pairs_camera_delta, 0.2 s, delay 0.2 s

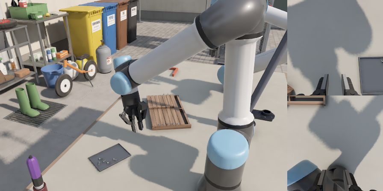R 389 -249 1374, 2 88 47, -8 -46 88, 30. L -28 129 1032, 21 95 21, -81 29 -51, 22. Camera 1454, -2 -88 -47

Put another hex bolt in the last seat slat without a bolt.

R: position x=+0 y=+0 z=+0 | L: position x=-32 y=+16 z=-24 rotation rx=-10.5 ry=-5.9 rz=-13.2
